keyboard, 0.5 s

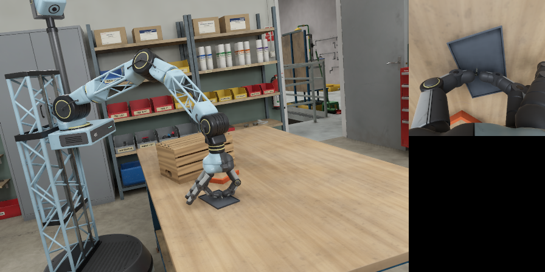R 0 482 1166, -3 100 -1, -98 -3 -17, 7, tips 0 -16 158, 30 125 157, 0 14 160, -30 122 159. Base. Camera 1250, -3 20 98, 99 13 0

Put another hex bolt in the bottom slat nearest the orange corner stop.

> x7 thumb 0 7 0 middle 0 -6 1
